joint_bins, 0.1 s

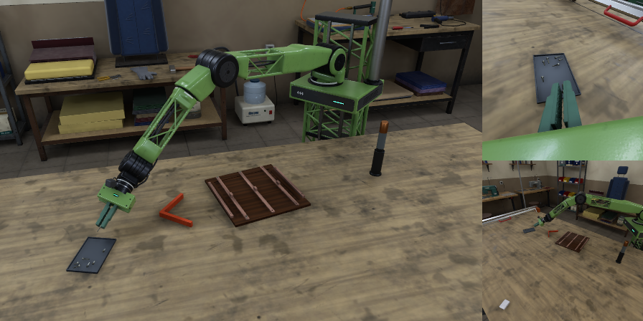R joints 9 77 53 118 23 27, 1317 -115 50, 86 21 -46, 39 -86 33, 6. Torso joints 700. Base. Camera 1820 863 874, -68 -54 -50, -62 79 -1

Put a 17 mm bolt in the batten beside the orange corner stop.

129 125 136 124 131 105 0 128 128 128 128
